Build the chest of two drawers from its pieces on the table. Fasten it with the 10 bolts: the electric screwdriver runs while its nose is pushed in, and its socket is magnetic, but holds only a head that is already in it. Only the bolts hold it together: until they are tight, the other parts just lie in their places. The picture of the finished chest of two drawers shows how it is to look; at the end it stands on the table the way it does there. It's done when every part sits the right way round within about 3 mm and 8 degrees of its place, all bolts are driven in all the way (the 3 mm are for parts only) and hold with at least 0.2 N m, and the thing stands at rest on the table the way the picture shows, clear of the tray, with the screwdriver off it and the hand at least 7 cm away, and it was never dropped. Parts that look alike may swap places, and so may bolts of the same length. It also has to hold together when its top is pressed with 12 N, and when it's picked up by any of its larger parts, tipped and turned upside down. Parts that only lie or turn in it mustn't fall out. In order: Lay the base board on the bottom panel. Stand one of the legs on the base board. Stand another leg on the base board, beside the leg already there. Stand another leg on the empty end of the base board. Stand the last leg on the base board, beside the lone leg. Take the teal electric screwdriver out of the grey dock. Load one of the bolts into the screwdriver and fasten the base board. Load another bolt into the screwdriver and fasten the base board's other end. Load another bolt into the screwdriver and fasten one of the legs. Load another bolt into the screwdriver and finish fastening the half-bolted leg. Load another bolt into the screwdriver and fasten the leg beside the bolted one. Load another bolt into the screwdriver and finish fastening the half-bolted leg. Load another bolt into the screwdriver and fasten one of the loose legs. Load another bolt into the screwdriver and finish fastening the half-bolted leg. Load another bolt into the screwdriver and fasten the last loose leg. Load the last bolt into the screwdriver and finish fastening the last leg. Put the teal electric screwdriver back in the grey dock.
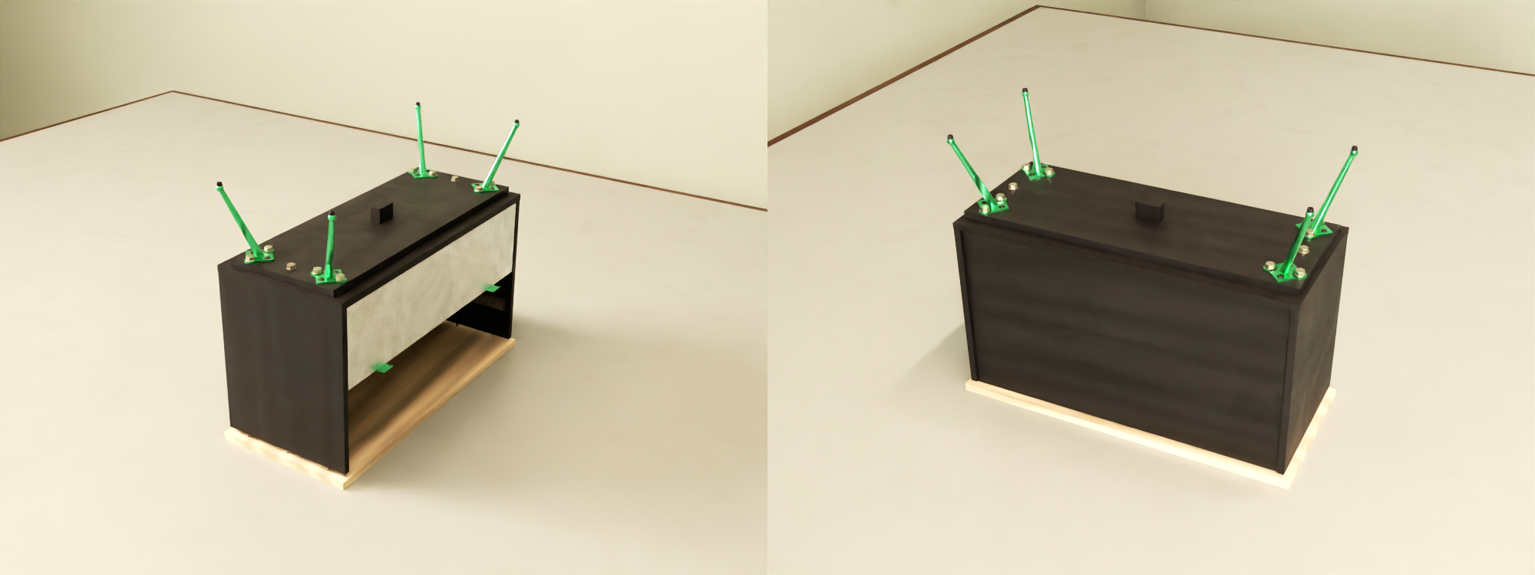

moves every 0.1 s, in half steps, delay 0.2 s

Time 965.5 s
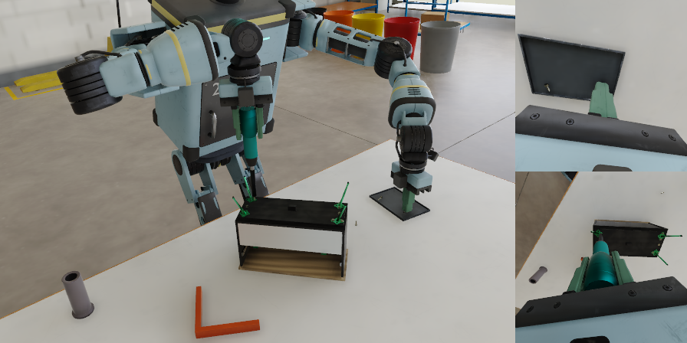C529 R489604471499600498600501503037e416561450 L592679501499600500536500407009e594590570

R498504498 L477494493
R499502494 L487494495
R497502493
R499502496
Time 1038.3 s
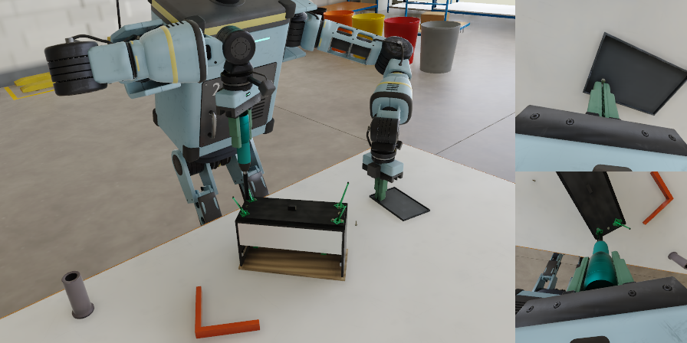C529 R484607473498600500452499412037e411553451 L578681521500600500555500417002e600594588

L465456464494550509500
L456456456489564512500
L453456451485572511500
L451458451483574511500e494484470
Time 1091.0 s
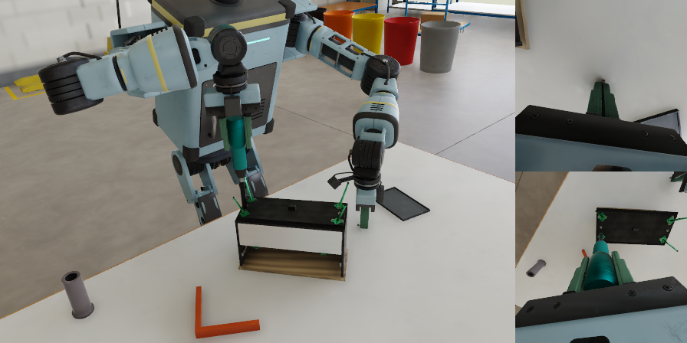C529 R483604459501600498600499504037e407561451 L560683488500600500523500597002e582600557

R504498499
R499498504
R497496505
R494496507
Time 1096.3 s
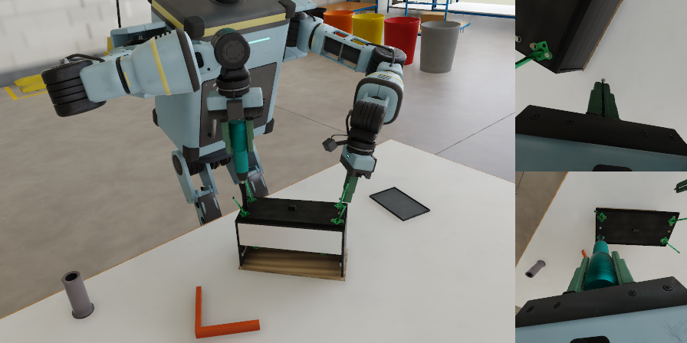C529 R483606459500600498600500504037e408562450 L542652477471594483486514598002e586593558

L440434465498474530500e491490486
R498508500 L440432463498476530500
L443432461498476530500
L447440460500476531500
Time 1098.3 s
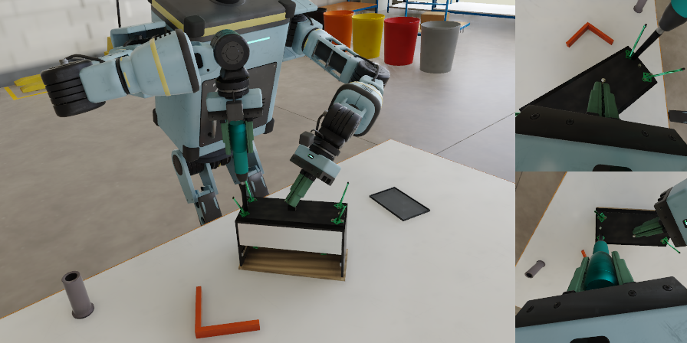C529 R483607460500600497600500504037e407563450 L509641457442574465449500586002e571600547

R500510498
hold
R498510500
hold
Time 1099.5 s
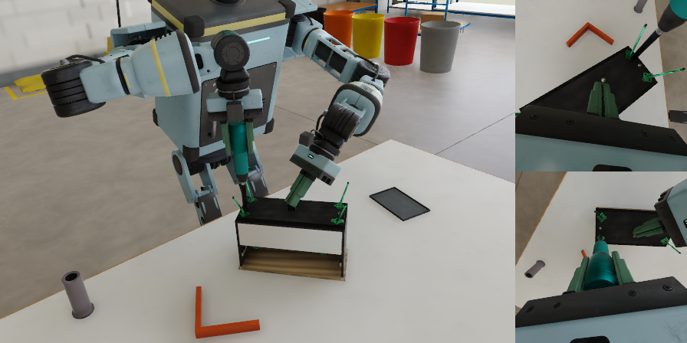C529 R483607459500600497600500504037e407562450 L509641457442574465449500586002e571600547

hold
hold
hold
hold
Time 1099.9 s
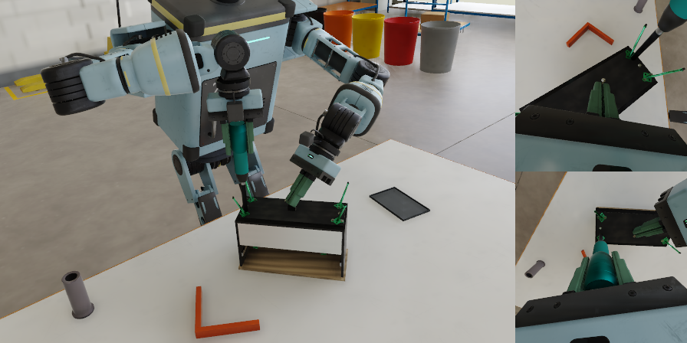C529 R483607460500600497600500504037e407562450 L509641457442573465449500586002e571600547

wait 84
R500504500
R498484498
R497462497
R496438499
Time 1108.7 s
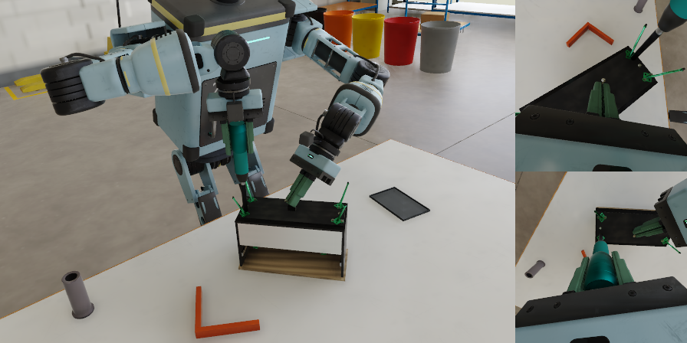C529 R483606460500600497600500504037e407561451 L509641457442574465449500586002e571600547

R502424500 L502506500
R508426502501500496500 L504494501
R518440504506500493500 L507478504
R530460511508500490500e516482501 L513460507
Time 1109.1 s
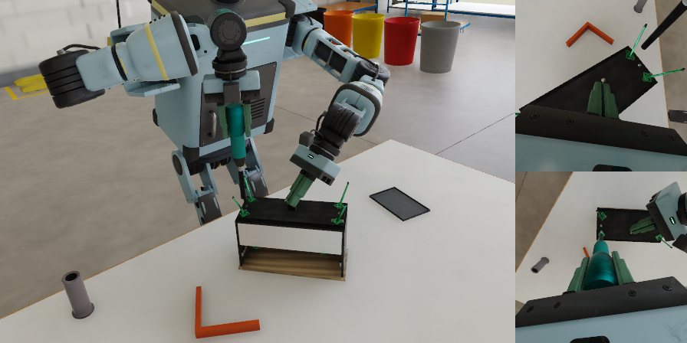C529 R483593459500600498600500504037e409556451 L509641457442574465449500586002e572600547

R544478514511500486500 L520454512
R552488513512500484500 L529454518
R557496512512500482500 L539462527
R557500512514500481500 L554472536502498498500
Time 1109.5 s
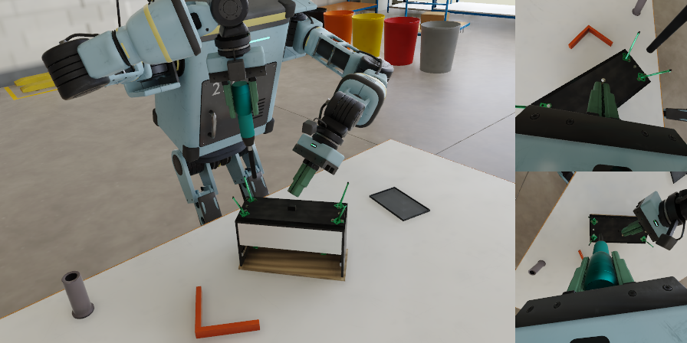C529 R491585462509599505600491503037e413554451 L512632459442574465449500586002e576595549

R557502512514500481500 L562486546502496498500
R557504512512500482500 L572498554502496498500
R557504512512500482500e519512496 L580508558502496498500
R556502514514500481500 L584510557502496498500
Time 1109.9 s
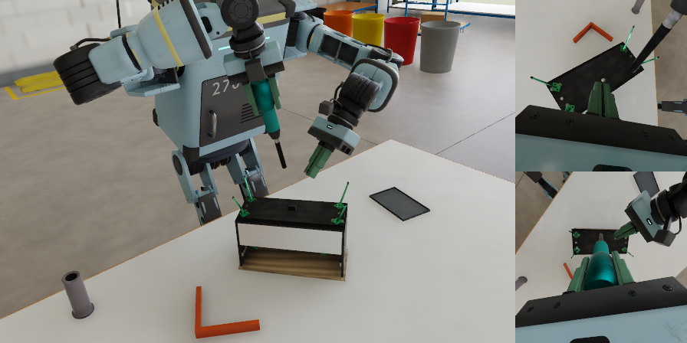C529 R503585464523596515597477502037e418557450 L524627467444575465447500585002e587593559

R556502514514500481500 L582510554502496498500
R556502514514500481500 L581506552502496498500e534492571
R558508515514500483500 L577512553502496498500
R558510515514500483500 L573512550502496498500
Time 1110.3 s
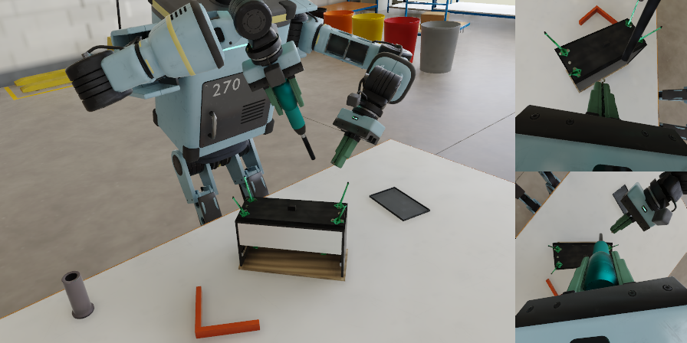C529 R515586467536590524593463499037e423561449 L543628480446576464444500583002e596594575

R556514514512500482500 L564514544502496498500
R552514515512500482500 L546504532
R545518518509500486500 L528502522500498500500
R535522518506500491500
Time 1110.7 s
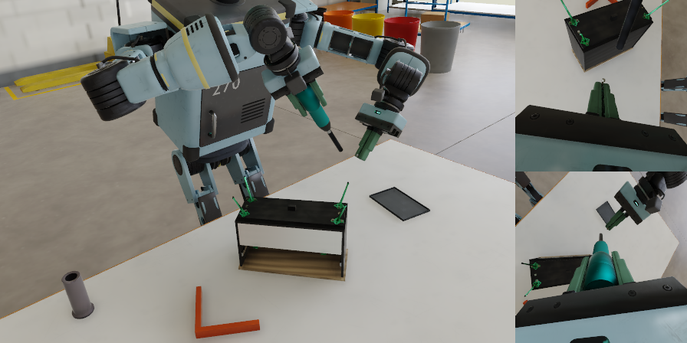C529 R528589470547582532587452495037e429567449 L557630490448577463441500581002e600593587

R527522516
R518520512502500498500
R509514508
L500500500
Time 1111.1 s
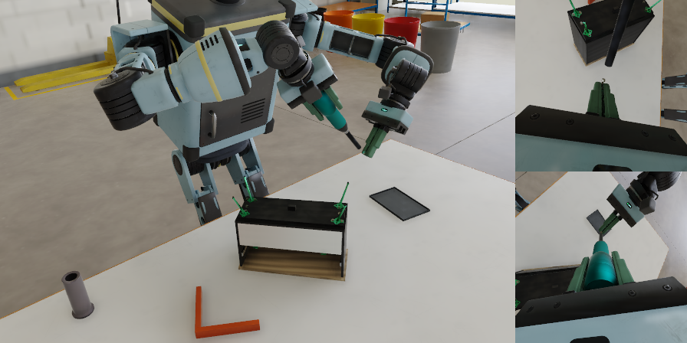C529 R536594474551578536585447493037e433571450 L560630492448577462441500581002e601593588

R500500502
hold
hold
hold
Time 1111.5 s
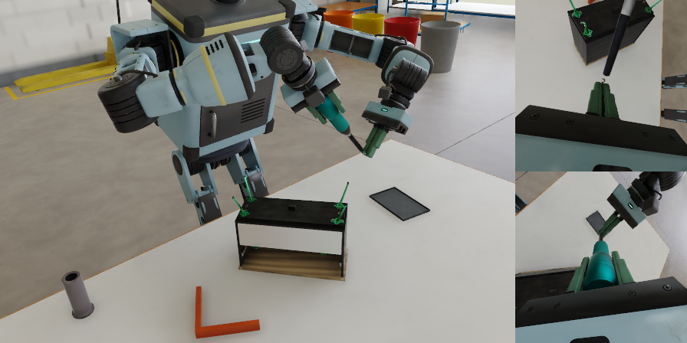C529 R536595475551578536585447493037e433571450 L560631492448577463441500581002e601593588

hold
hold
hold
hold
hold
hold
hold
hold
hold
hold
hold
hold
hold
hold
hold
hold
hold
hold
hold
hold
hold
hold
L500498500
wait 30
R502500500
R504504501
R506506501
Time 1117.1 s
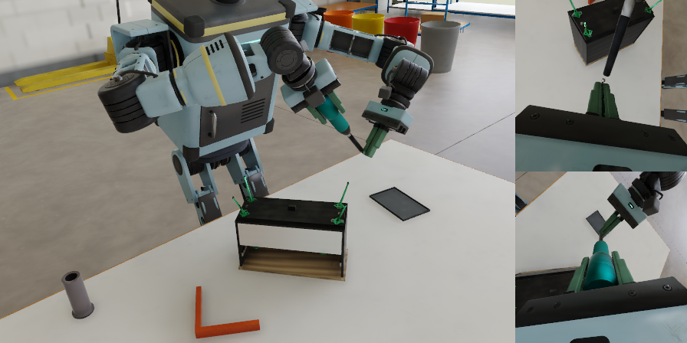C529 R536595475551578536585447493037e433571450 L560630492448577463441500581002e601593588

R504504501
R502502502504504501500
R501502504509514504500
R500502502514522509500
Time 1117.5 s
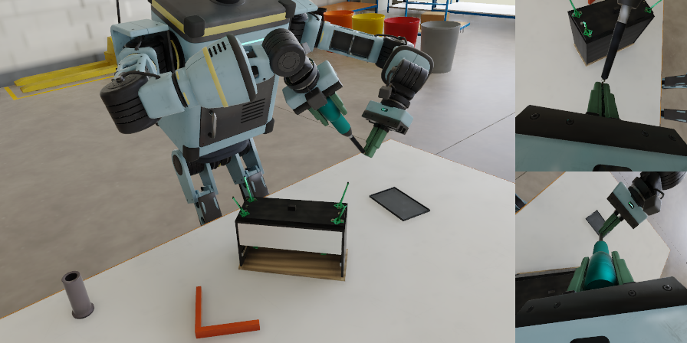C529 R537597475552578536585447492037e434572450 L560630492448577463441500581002e601593588

R498502500518526512500e496490499
R498502500520528512500
R500500498519528514500
R502496500517526514500
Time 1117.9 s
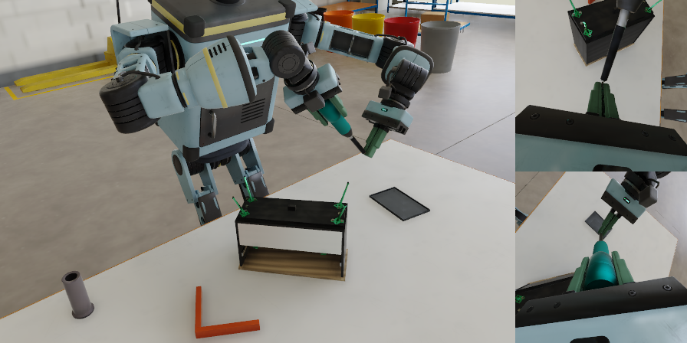C529 R537597475552577536585455472037e433571450 L560630492448577463441500581002e601593588

R503496503517528514500
R499496504519530514500
R495498503521534515500 L500500502
R493498503525538516500
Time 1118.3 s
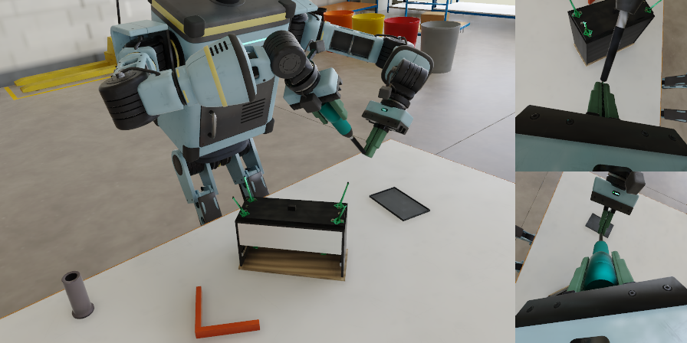C529 R538597476551578536581470449037e434569450 L560630492448577463441500581001e601593588

R498498500529542518500
R500498500530544521500
R500498500532546521500
R500498502532546521500e498484500
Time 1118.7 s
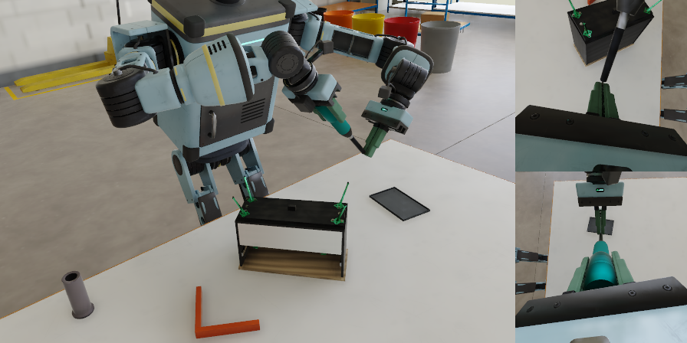C529 R537597476552578536564493423037e433568450 L560630492448577462441500581001e601593588

R500498502530546521500
R500496502530546521500
R500496500530546521500
R500496500532548523500
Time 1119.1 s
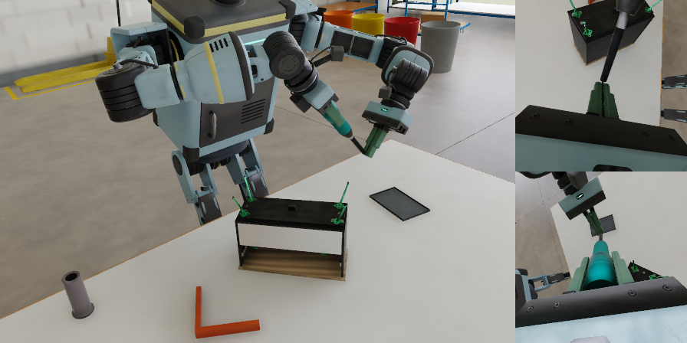C529 R537598476552578536533521408037e432565450 L560630492448577462441500581002e601594588

R502498500532550523500
R502498500532550521500
R500498500532550521500
R500498500525540518500
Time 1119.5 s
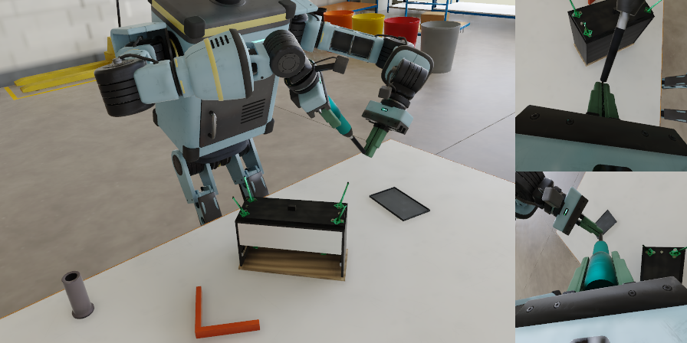C529 R537597476551578536493546411037e433563450 L560630492448577462441500581002e601594588

R500498500510520508500
hold
hold
hold
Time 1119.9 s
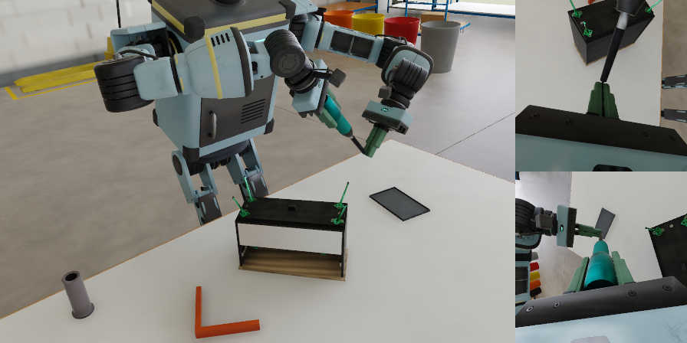C529 R537597477551578536469556423037e433562450 L560630492448577462441500581002e601594588

hold
hold
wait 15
L500502500500500500514
L500502500500500500510
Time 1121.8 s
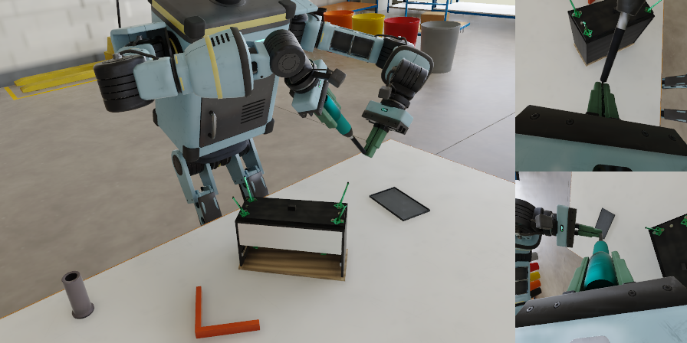C529 R537597477551578536470556423037e433562450 L560630492448577462441500581002e601594588

L500500500
R496492499502500498500 L503494503
R491486494 L509488506
R476480487500500502500 L516476514
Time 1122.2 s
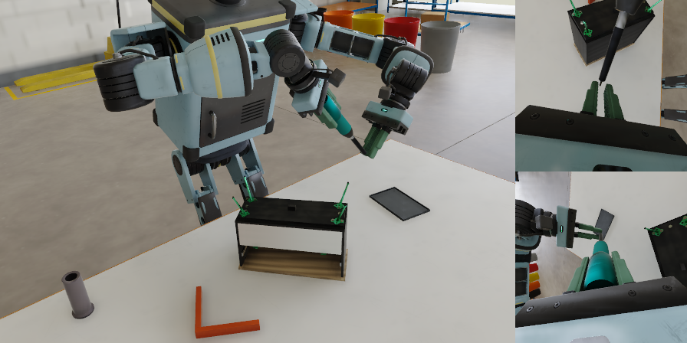C529 R537597476552578536469556423037e432561450 L560630492448577463441500581012e601594588

R463472482496500507500 L522466519
R451470479494500511500e471468504 L528458522
R442476475491500514500 L530452521
R436480472488500518500 L530454521
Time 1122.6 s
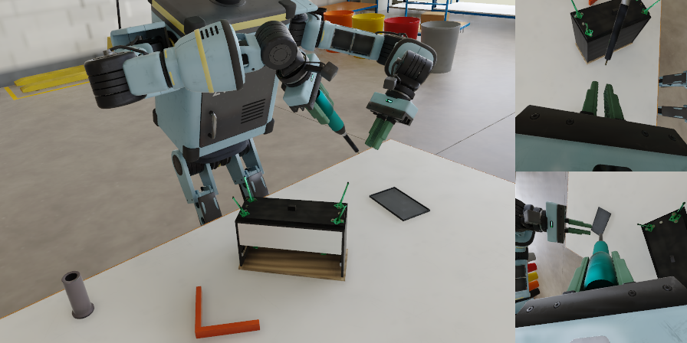C529 R530592473548581534467552422037e427558450 L565624496448577462441500580012e602590592

R434490474487500522500 L528466520
R436484476485500521500 L521470515
R436484476485500521500 L514478511
R434488476486500519500 L507490508
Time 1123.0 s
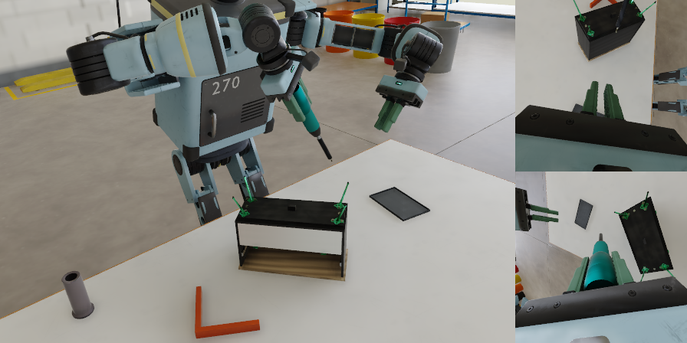C529 R516589467535590525460539417037e420552451 L571615499449577462441500580012e604586596

R432494475488500520500
R433496478487500522500
R435494478485500521500e476478507
R438492476485500521500 Le502496498
